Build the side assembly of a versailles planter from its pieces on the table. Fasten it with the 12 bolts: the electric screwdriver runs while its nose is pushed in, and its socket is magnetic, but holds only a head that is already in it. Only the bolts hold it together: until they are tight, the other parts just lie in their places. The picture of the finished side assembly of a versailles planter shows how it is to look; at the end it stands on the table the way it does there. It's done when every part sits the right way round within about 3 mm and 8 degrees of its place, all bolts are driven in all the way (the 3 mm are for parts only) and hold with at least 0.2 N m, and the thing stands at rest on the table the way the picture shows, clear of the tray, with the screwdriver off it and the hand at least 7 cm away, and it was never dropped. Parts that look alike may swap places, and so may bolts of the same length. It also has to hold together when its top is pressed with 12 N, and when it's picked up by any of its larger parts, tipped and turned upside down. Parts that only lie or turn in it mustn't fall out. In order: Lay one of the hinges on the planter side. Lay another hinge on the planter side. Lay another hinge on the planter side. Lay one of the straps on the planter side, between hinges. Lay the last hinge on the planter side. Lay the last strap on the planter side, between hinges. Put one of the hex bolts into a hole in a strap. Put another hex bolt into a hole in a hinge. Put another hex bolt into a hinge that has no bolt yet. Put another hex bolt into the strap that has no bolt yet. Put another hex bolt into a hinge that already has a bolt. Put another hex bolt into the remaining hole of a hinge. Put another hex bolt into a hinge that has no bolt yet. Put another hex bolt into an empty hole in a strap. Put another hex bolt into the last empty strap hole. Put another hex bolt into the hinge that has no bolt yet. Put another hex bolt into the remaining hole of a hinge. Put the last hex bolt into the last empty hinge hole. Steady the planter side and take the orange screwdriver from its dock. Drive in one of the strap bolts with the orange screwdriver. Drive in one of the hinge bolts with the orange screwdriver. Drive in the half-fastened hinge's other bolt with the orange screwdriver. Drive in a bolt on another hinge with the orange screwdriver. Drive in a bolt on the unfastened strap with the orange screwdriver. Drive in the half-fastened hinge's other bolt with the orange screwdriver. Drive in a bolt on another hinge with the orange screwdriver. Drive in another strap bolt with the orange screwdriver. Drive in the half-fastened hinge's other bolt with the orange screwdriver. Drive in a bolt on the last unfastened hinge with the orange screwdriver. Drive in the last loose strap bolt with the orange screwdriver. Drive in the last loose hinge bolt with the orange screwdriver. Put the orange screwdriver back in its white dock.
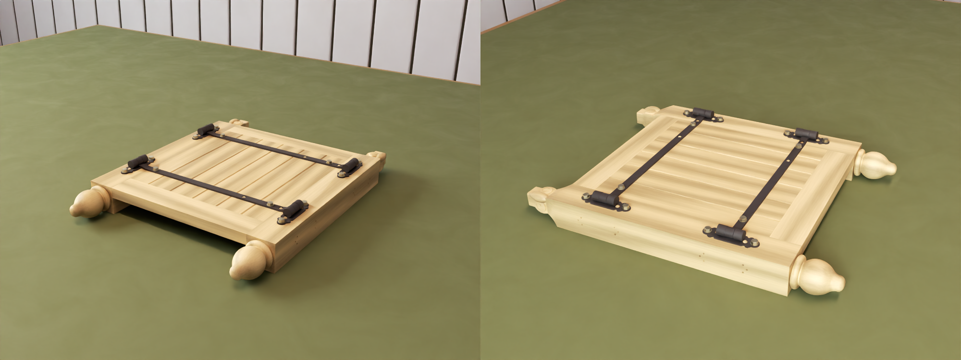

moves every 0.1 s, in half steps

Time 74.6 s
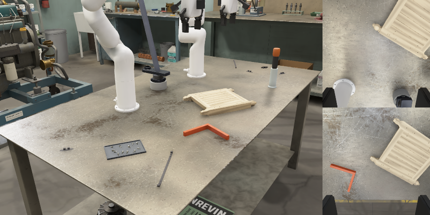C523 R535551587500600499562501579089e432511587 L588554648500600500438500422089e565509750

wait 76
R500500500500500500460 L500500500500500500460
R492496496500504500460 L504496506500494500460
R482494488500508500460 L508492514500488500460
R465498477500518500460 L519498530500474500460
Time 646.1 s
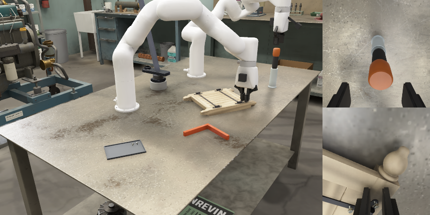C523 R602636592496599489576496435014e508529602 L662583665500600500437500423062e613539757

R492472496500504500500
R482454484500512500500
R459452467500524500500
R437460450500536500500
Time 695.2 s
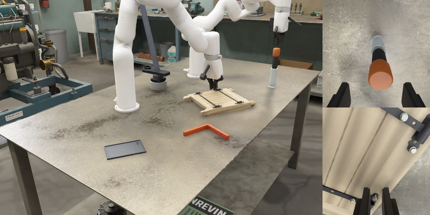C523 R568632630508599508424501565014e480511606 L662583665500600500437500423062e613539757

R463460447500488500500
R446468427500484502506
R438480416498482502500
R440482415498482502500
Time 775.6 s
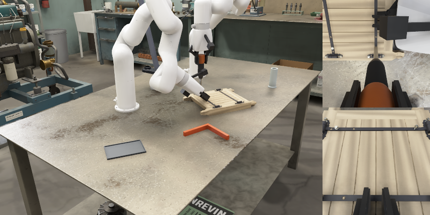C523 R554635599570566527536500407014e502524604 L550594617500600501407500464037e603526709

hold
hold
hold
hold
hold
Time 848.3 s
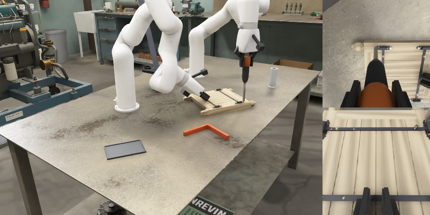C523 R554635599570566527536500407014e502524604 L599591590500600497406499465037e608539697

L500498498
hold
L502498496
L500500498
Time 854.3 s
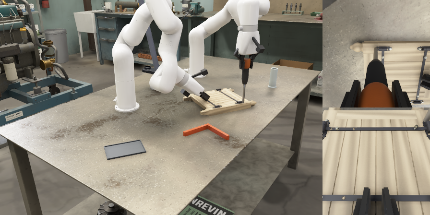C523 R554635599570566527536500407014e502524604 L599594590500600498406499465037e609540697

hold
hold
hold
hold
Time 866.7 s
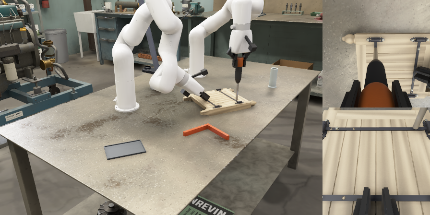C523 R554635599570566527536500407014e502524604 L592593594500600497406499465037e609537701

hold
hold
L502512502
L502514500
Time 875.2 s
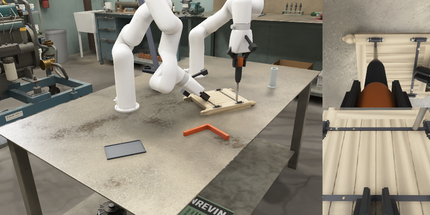C523 R554635599570566527536500407014e502524604 L592593594500600497406499465037e609537701

L498466484
L493460470
L489480464
L495502468
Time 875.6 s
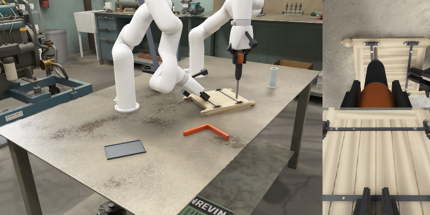C523 R554635599570566527536500407014e502524604 L591588589500600497406499465037e606537696

L497504476
L494500480
L496502486
L502502492
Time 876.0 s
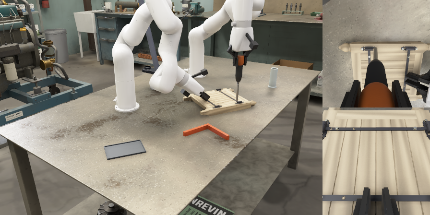C523 R554635599570566527536500407014e502524604 L590589585500600497406499465037e604539691

L500500496
hold
hold
hold
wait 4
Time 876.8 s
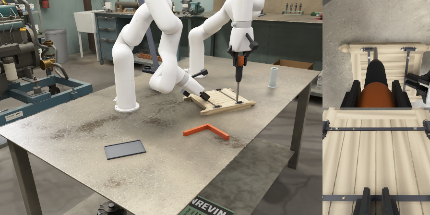C523 R554635599570566527536500407014e502524604 L590589585500600497406499465037e604539691

hold
hold
hold
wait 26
L498502504
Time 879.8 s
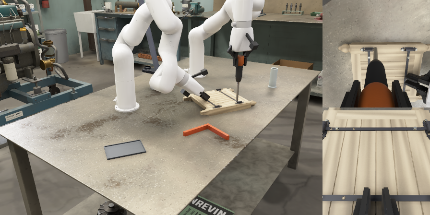C523 R554635599570566527536500407014e502524604 L590589585500600497406499465037e604539691

L496506508
L496508508
L498508506
L498508504
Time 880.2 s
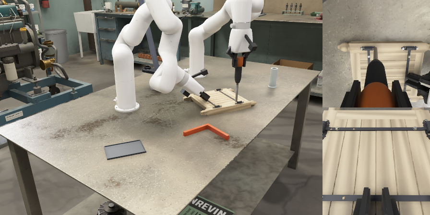C523 R554635599570566527536500407014e502524604 L590590586500600497406499465037e605539693

L500508502
L500504500
L500504500
L500504500
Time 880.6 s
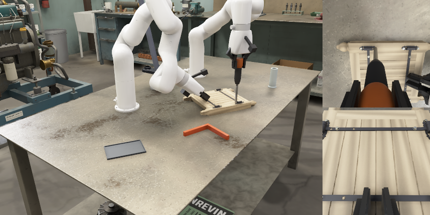C523 R554635599570566527536500407014e502524604 L590592586499600497406498465037e605539693

L500506500
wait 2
L502508500
hold
L500510500
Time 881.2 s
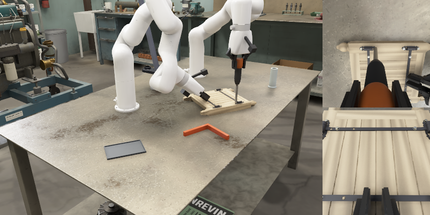C523 R554635599570566527536500407014e502524604 L590592586499600497406499465037e605539693

hold
L498512502
L500512502
L500512502
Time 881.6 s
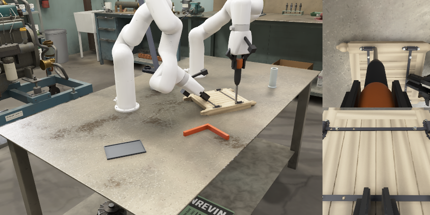C523 R554635599570566527536500407014e502524604 L589593586500600497406499465037e605539693

hold
L500512502
L500512500
hold
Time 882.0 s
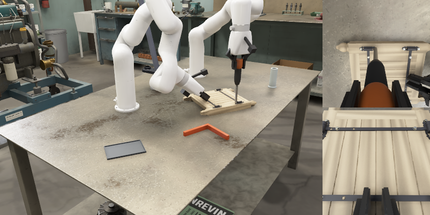C523 R554635599570566527536500407014e502524604 L589593586500600497406499465037e605539693

hold
L502512502
hold
hold
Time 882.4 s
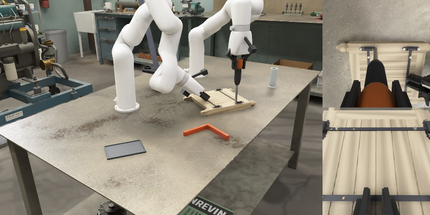C523 R554635599570566527536500407014e502524604 L590593586500600497406499465037e605540693

hold
hold
hold
hold
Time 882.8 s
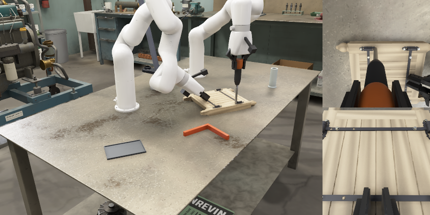C523 R554635599570566527536500407014e502524604 L589593586500600497406499465037e605540693

hold
hold
hold
hold
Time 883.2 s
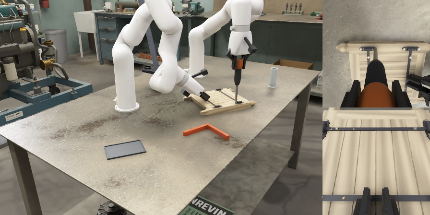C523 R554635599570566527536500407014e502524604 L590593586500600497406499465037e605540693

hold
hold
hold
hold
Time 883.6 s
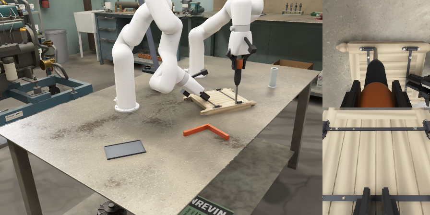C523 R554635599570566527536500407014e502524604 L590593586500600497406499465037e605540693

hold
hold
hold
hold
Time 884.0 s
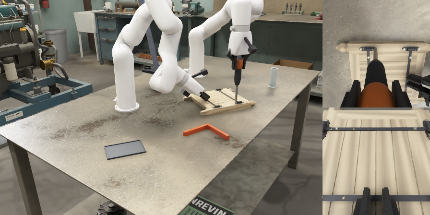C523 R554635599570566527536500407014e502524604 L590593586500600497406499465037e605540693

L500512500
L500514500
L500516500
hold
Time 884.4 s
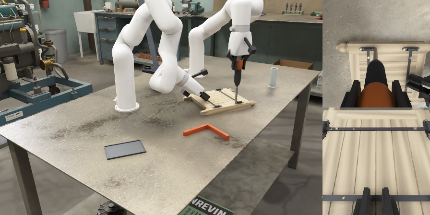C523 R554635599570566527536500407014e502524604 L589594586500600497406499465037e605540693

hold
L500514502
hold
hold
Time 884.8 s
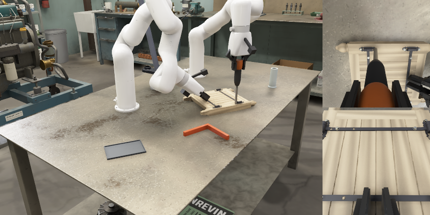C523 R554635599570566527536500407014e502524604 L589594586500600497406499465037e605540693

hold
L502514502
hold
L502516502
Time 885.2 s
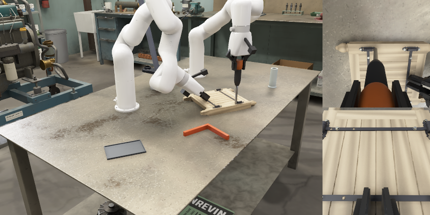C523 R554635599570566527536500407014e502524604 L589594586500600497406499465037e606540693

hold
hold
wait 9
L500512500
L502500500
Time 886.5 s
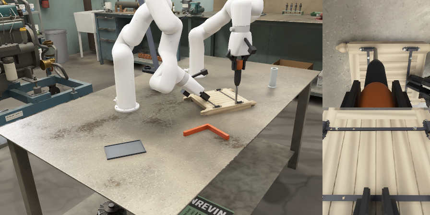C523 R554635599570566527536500407014e502524604 L589594586500600497406499465037e606540693

L498484498
L482470490
Re506506510 L460458481
L435464474
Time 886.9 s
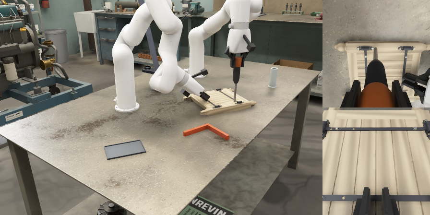C523 R554635599570566527536500407014e503524604 L588590585500600497407499464037e603539690

L445490477e489526464
L472504487
L492500494498498500500
hold
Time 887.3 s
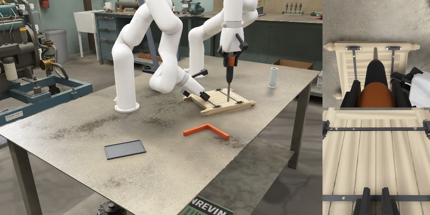C523 R554635599570566527536500407014e503524604 L579588581500600497407498464037e601542685

hold
R498510500
hold
hold
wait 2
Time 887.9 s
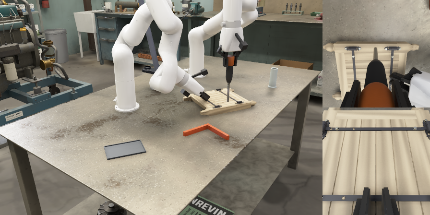C523 R554635599570566527536500407014e503524604 L578588581500600496407498464037e601542686

hold
hold
hold
hold
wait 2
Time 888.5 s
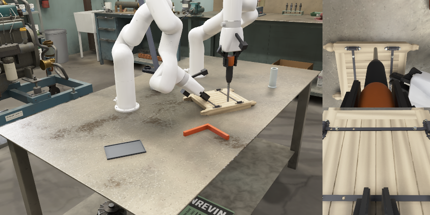C523 R554635599570566527536500407014e503524604 L578588581500600496407498464037e601542686

hold
hold
hold
hold
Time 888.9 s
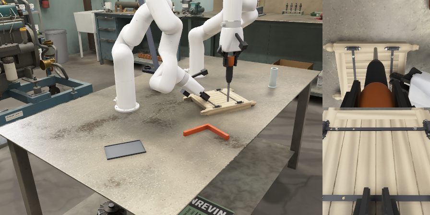C523 R554635599570566527536500407014e503524604 L578588581500600496407498464037e601542686

hold
hold
hold
hold
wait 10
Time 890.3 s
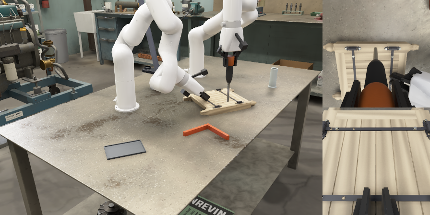C523 R554635599570566527536500407014e503524604 L578588581500600496407498464037e601542686

hold
hold
hold
hold
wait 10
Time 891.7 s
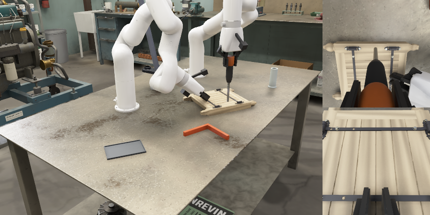C523 R554635599570566527536500407014e503524604 L578588581500600496407498464037e601542686

hold
hold
hold
hold
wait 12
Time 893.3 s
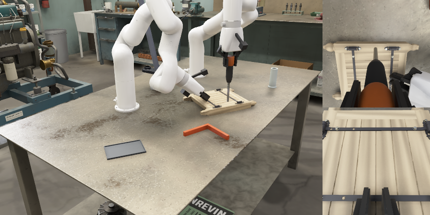C523 R554635599570566527536500407014e503524604 L578588581500600496407498464037e601542686

L498492510500498500500
L497484522500496500500
L493480540500490500500e521488533
L489482560500484500500
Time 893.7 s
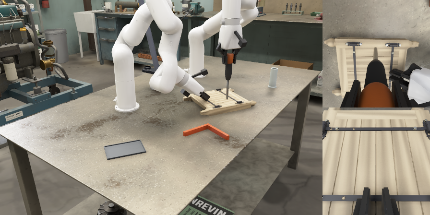C523 R554635599570566527536501407014e503524604 L577585586500600496408498461037e603540689

L490484582500476500500
L486482598500474502500
L484490600502474502500
L488494598502474500500
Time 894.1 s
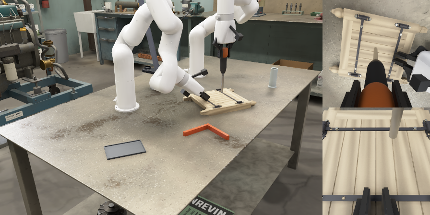C523 R554635599570566527536501407014e503524604 L575583602500600495415498447037e610535707

L490494580502480500500
L492492566502484500500e515498552
L493492546502488502500
L495494532502492502500
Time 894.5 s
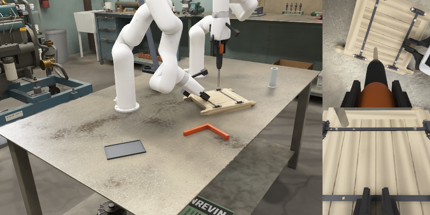C523 R554635599570566527536501407014e503524604 L573582619501600496424498435037e613534718

L497496522502494500500
L498498518500496500500
hold
hold
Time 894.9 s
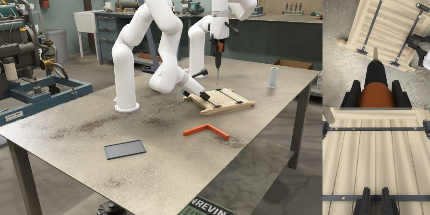C523 R554635599570566527536501407014e503524604 L573581623501600496426498432037e614534722

L498498500
hold
hold
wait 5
Le482478512
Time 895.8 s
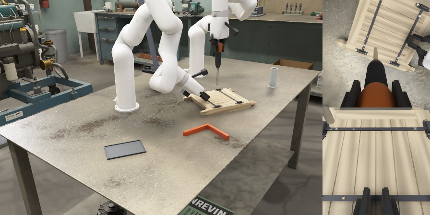C523 R554635599570566527536501407014e503524604 L572581623501600496426498433037e614534721

Le451442529
Le421420540
L502498502e405420538
Le395426533
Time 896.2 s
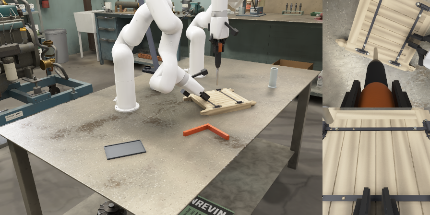C523 R554635599570566527536501407014e503524604 L572581623501600497426499433037e599520728

L502498500e395440523
Le396452515
Le406464508
Le420476502
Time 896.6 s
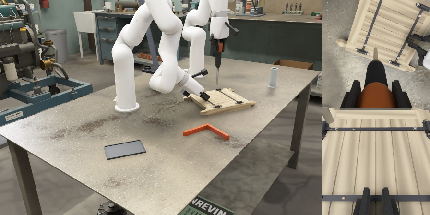C523 R554635599570566527536501407014e503524604 L572581623501600496426498432037e578509732

Le430482500
Le444488497
Le454492497
Le460494497
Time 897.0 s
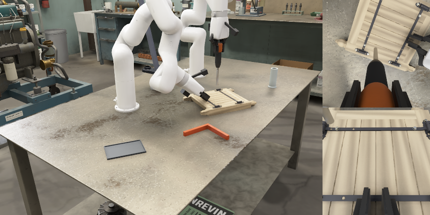C523 R554635599570566527536501407014e503524604 L572581623501600496426498433037e566506731

Le466496497
hold
Le486500498
hold
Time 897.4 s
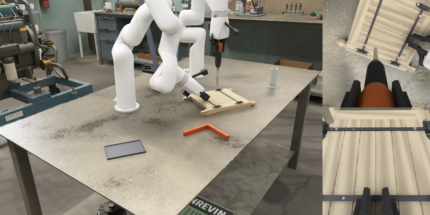C523 R554635599570566527536501407014e503524604 L572581623501600496426498432037e561506731

hold
L500498500
hold
hold
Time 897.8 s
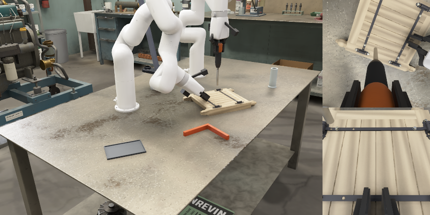C523 R554635599570566527536501407014e503524604 L572581623501600496426498432037e560506731

hold
hold
hold
hold
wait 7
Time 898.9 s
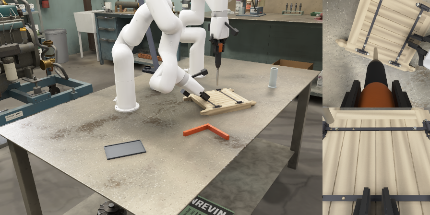C523 R554635599570566527536501407014e503524604 L572581623501600496426498432037e560506731

hold
hold
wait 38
L500498498
L506500484
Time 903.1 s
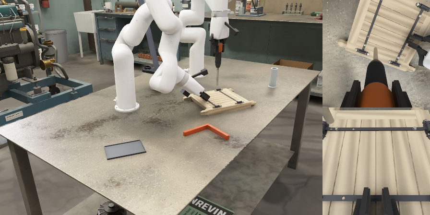C523 R554635599570566527536501407014e503524604 L572581623501600496426498432037e560506731

L513502466
L523506439
L526506417
L522504399
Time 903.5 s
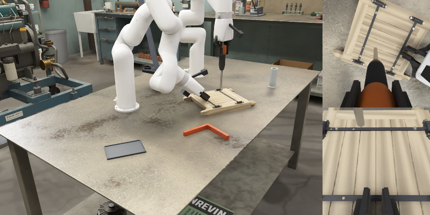C523 R554635599570566527536500407014e503524604 L576583611501600497426498432037e558507718

L509502394
L497504392
L485512398
L482512416
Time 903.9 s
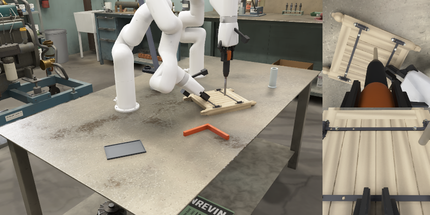C523 R554635599570566527536500407014e503524604 L576584589501600497426499432037e556515696

L480512438
L485510458
L485510470
L490510484
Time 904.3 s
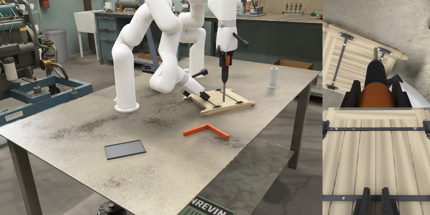C523 R554635599570566527536500407014e503524604 L573587579501600497426499433037e555521687

L494510492
L498506496
hold
hold
